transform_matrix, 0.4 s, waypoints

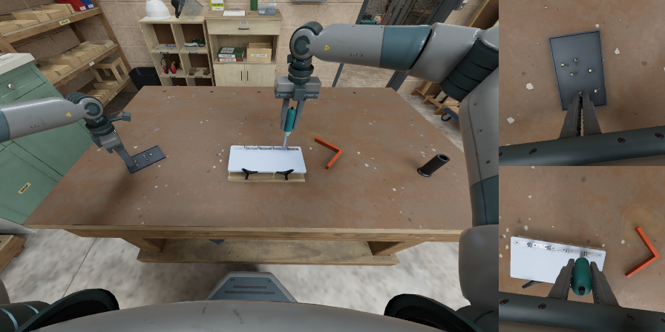R 649 -133 166, 0 0 -100, 1 -100 0, 32. L 588 508 15, 0 0 -100, -76 -65 0, 5. Base. Camera 132 3 551, 64 1 -77, 2 -100 0
right matrix: 1.000 0.008 0.004 0.649 0.008 -1.000 0.002 -0.133 0.004 -0.002 -1.000 0.166; gripper: 0.032
left matrix: 0.649 -0.761 -0.001 0.588 -0.761 -0.649 0.001 0.508 -0.002 0.000 -1.000 0.015; gripper: 0.005
base: 0.000 0.000 0.000

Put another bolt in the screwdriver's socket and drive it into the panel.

right matrix: 1.000 0.008 0.001 0.649 0.008 -1.000 0.004 -0.133 0.001 -0.004 -1.000 0.162; gripper: 0.000
left matrix: 0.649 -0.761 -0.002 0.587 -0.761 -0.649 0.001 0.508 -0.002 0.001 -1.000 0.016; gripper: 0.000
